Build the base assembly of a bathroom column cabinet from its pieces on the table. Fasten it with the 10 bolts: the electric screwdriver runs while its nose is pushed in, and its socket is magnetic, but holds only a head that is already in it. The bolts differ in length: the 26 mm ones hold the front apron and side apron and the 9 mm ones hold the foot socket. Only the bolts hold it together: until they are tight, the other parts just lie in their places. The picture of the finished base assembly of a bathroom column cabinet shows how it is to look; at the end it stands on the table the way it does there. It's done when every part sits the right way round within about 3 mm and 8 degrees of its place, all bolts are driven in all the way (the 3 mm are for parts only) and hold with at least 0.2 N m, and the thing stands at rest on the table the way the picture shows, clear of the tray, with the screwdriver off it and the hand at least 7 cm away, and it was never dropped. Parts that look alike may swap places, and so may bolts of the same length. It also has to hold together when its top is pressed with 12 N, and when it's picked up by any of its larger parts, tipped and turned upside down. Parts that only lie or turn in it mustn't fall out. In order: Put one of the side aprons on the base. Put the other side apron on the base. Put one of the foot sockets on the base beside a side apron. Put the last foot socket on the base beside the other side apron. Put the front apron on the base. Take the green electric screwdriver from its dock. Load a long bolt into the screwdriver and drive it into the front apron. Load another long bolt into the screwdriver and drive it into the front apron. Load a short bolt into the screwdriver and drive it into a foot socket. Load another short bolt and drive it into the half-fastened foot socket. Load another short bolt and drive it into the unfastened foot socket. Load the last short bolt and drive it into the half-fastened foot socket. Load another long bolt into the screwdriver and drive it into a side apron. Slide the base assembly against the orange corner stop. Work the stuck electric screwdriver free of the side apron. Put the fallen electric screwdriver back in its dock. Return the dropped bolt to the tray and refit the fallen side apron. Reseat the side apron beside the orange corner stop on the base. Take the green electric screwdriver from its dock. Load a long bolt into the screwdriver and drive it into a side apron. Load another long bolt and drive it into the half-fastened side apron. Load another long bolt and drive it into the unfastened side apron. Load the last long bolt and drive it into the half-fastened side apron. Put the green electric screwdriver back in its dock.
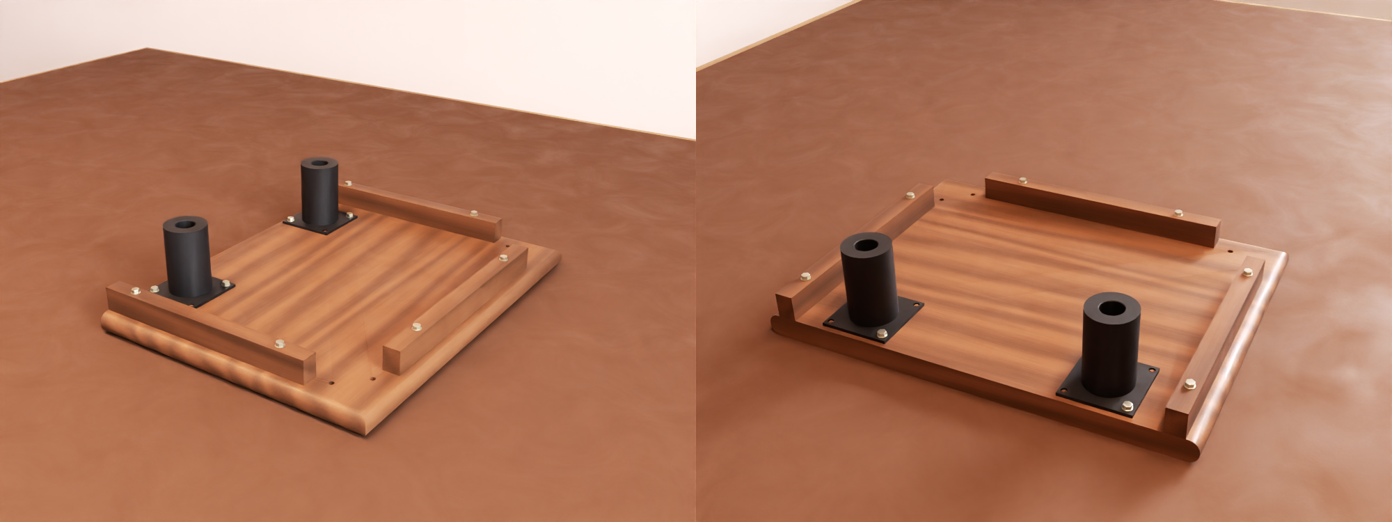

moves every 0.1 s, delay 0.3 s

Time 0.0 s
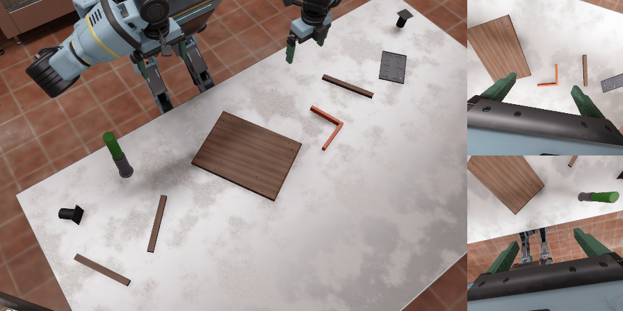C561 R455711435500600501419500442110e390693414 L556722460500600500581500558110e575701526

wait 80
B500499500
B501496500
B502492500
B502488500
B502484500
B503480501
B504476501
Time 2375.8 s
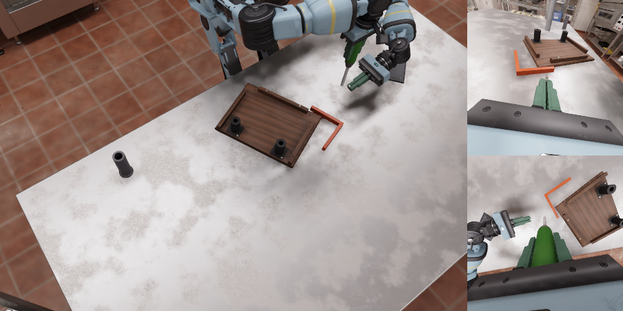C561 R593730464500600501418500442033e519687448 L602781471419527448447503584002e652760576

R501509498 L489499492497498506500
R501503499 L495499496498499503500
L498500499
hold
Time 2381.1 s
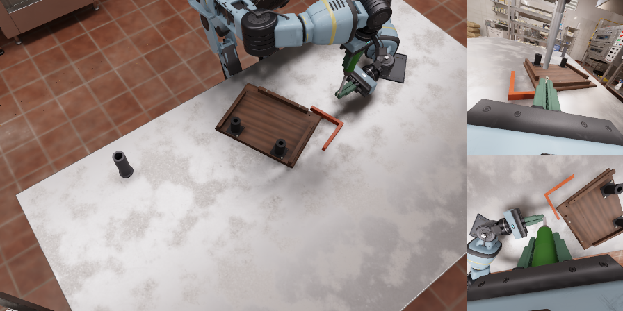C561 R594737463497600504419500442033e520691447 L594779464418507443442500582002e643768572

hold
hold
hold
hold
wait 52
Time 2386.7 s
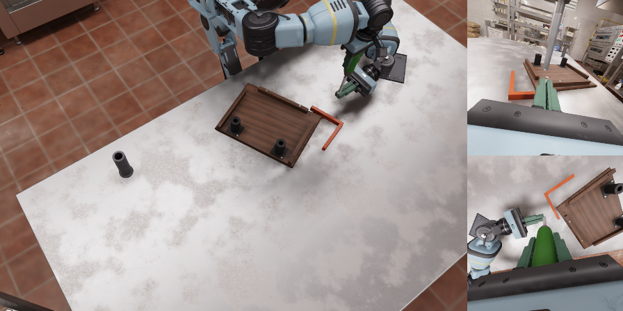C561 R594737463497600505419500442033e521691447 L594779464418507443442500582002e643768572

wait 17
R500500501
R501503504
R501504505
R500504504
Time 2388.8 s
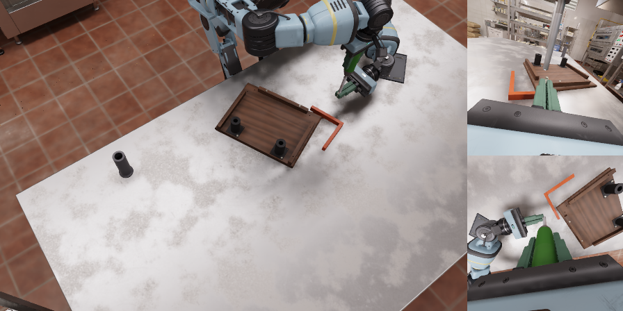C561 R594737463497600505419500442033e521691447 L594779464418507443442500582002e643768572

R500504503 L500499500
R500504501
R500504500
R500505500
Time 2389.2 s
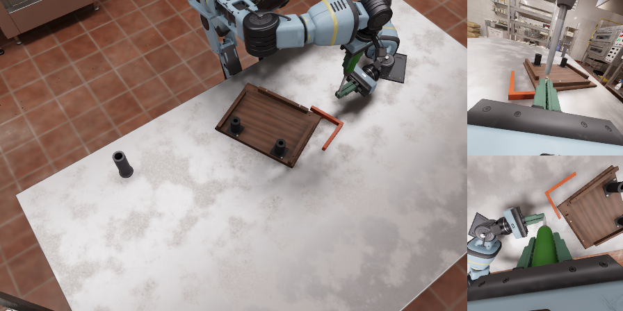C561 R595740464497600505419500442033e521692447 L594779464418507443442500582002e643768572

R500506500
R500507500
R500508500500500500500
R501509500
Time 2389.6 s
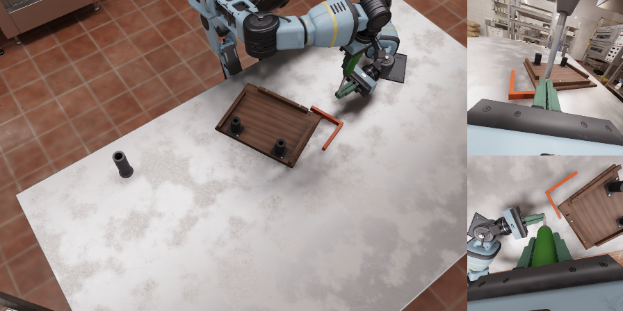C561 R595741464497600505419500442033e521693447 L594780464418508443442499582002e643768572

R501508500
hold
R500502500
R500499500
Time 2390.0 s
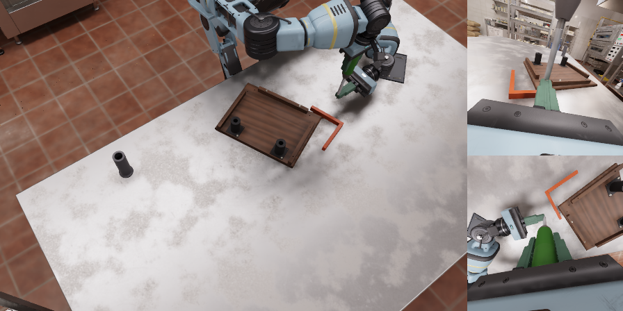C561 R595743464496600505419499442033e522694447 L594780464418508443442499582000e643768572

R500499499
hold
hold
hold
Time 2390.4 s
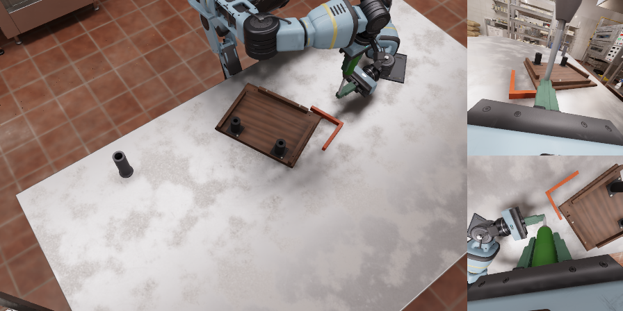C561 R595742464496600505419500442033e521693447 L594780464418508443443499582000e643768572

hold
hold
R500502500
hold
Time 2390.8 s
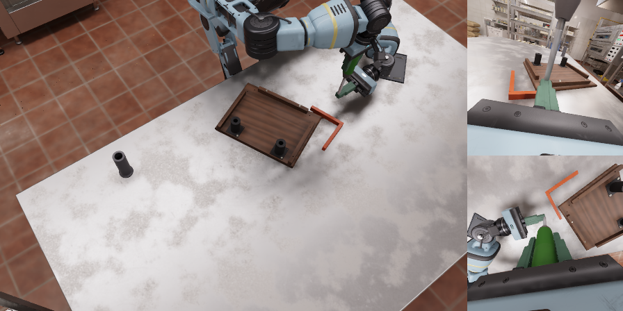C561 R595742464496600505419500442033e521693447 L594779464418507443442499582000e643768572

hold
hold
L500499500500500500514
R500501500
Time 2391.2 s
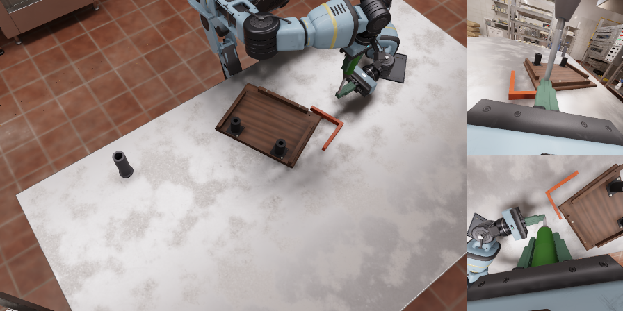C561 R595742464497600505419500442033e521693447 L594779464418507443442499582000e643768572

R500500501
L503498502
R500499500 L506500505
R497497498 L511501508
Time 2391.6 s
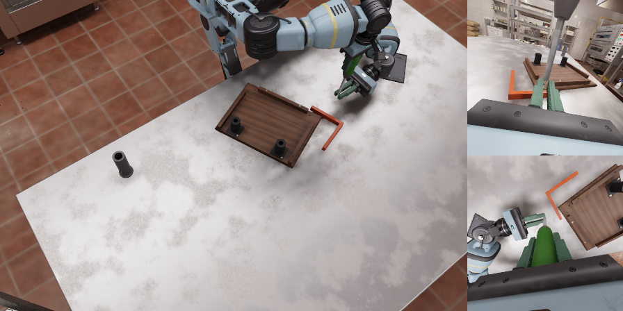C561 R595742464497600504419500442033e521693447 L594779464418508443443499582014e643768572

R493495495 L514500510
R485496486 L513500509
R478498477 L509500505500500500509
R472500469 L501499499
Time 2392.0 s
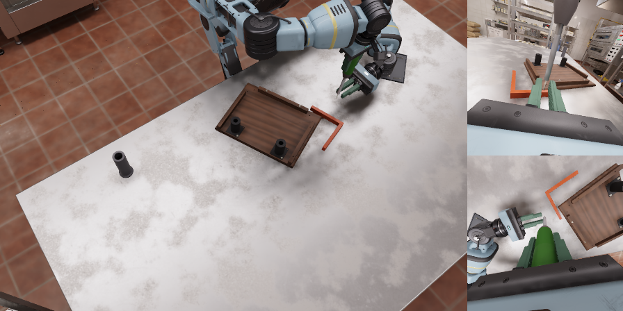C561 R594742464496600505419500442033e520693446 L598779467418507443442499582014e645767575

R469501465e467501488 L494498494500500500530
R469501464501500500500 L487496487501500498500
R471502466 L481493480502500497540
R476506473 L476490474503500497539
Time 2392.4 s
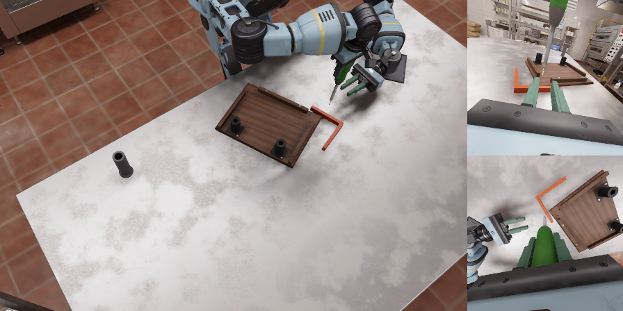C561 R584742453497600505419500442033e507694441 L600778468419507442442499582030e645766576

R482510482 L472489471503500496535
R490511491 L473491472502499496500
R497509497 L477493476502499497500
L482498481502500498500
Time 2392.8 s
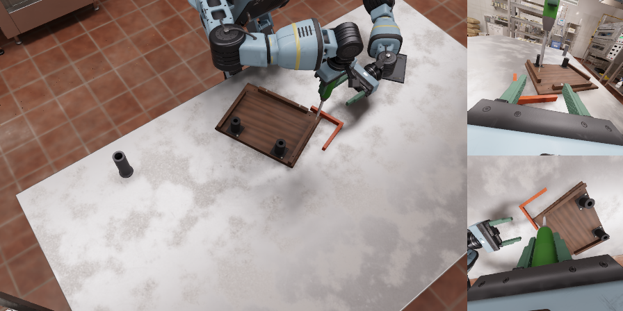C561 R572744439497600506419501442033e496697438 L591775458419513443443499582087e644763564

R501500500 L485502484
R500499500 L487507487500500499500
L488509490
L491508493
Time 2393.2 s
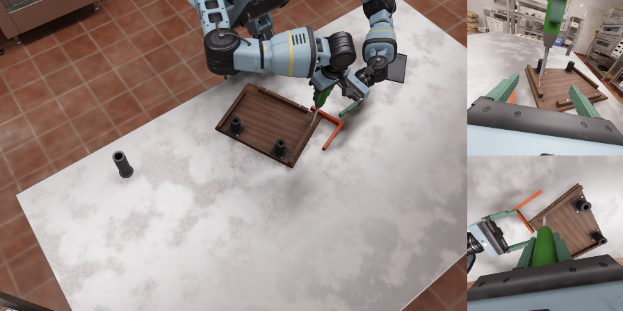C561 R571748438497600506419501442033e496698438 L582773448419517443442499582100e640761554

L493506495
L496504497
hold
hold
